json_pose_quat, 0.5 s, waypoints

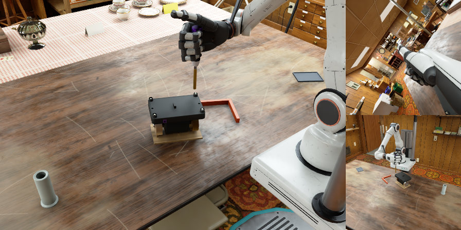R 425 219 345, -70 72 0, 72 70 -3, 0, tips 93 135 113, 31 64 100, 7 63 100, -17 58 95, -41 65 96. Camera -271 785 766, 66 -46 -60, -58 -82 0
{"arm": {"position": [0.425, 0.219, 0.345], "rotation": [0.656, -0.285, -0.646, -0.266], "gripper": 0.000, "thumb": [0.093, 0.135, 0.113], "index": [0.031, 0.064, 0.100], "middle": [0.007, 0.063, 0.100], "ring": [-0.017, 0.058, 0.095], "little": [-0.041, 0.065, 0.096]}}

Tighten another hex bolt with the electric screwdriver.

{"arm": {"position": [0.421, 0.212, 0.339], "rotation": [0.658, -0.280, -0.649, -0.261], "thumb": [0.091, 0.136, 0.113], "index": [0.032, 0.064, 0.097], "middle": [0.007, 0.065, 0.096], "ring": [-0.017, 0.058, 0.093], "little": [-0.041, 0.065, 0.095]}}
